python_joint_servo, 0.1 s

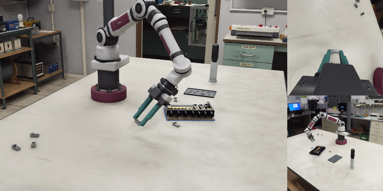R joints 30 56 83 -58 80 80, 275 -311 51, -54 -30 -78, -81 43 40, 28. Camera 661 -1350 532, -32 89 -33, 94 34 1
arm.servo_j([0.530, 0.978, 1.446, -1.010, 1.400, 1.390])
arm.gripper.move(0.028)

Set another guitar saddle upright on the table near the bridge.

arm.servo_j([0.537, 0.967, 1.428, -0.921, 1.456, 1.021])
arm.gripper.move(0.001)
